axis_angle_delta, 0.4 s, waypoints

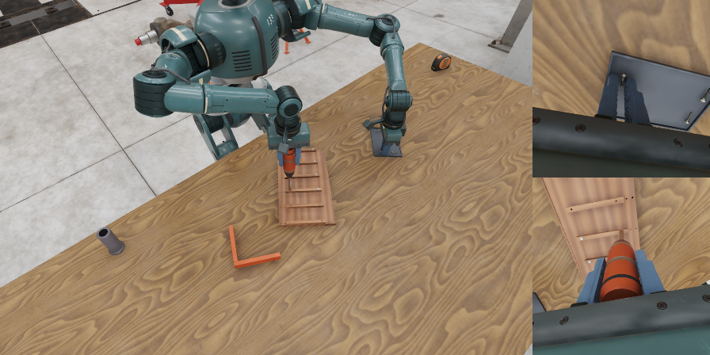R 430 -135 162, 1 0 -100, -57 -82 -1, 36. L 511 237 15, 0 0 -100, -73 68 0, 10. Base. Camera 920 -545 851, -54 36 -76, 62 78 -7

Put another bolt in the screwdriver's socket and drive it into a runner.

right position: 0.0 -0.1 -0.4; rotation: -0.90 0.34 -0.27 0.2; gripper: 0.0
left position: 0.1 0.0 -0.1; rotation: 0.97 0.21 0.09 0.1; gripper: 0.0
base: 0.0 0.0 0.0
